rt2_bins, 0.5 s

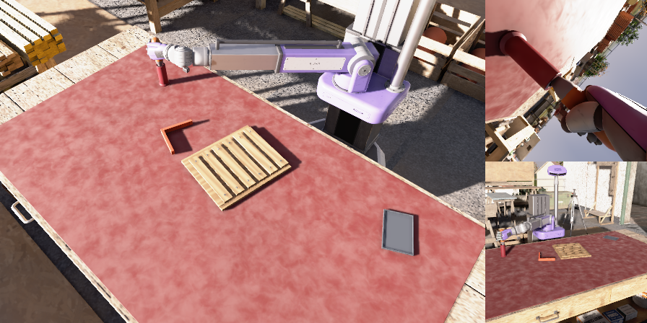R 551 -689 162, -64 -76 -11, 76 -61 -22, 0, tips 36 65 102, 19 31 74, 5 29 74, -8 26 68, -20 27 67. Base. Camera 1391 502 1092, -48 -41 -77, -64 77 0

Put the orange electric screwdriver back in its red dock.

0 125 126 127 128 128 128 255 128 128 128 127 129 128 128 128 128 128 128 128 128 128 128 128 128 128
